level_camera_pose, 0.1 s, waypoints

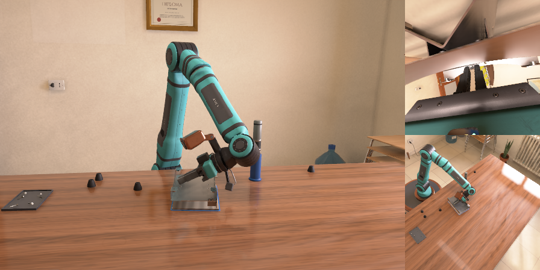R -60 366 1035, -87 47 11, -13 -1 -99, 11. Base. Camera 418, 0 21 98, 100 -2 0
R485591509413547511487499401011 B500500500

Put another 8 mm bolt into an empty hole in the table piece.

R485590509413549511487499401011 B500501500
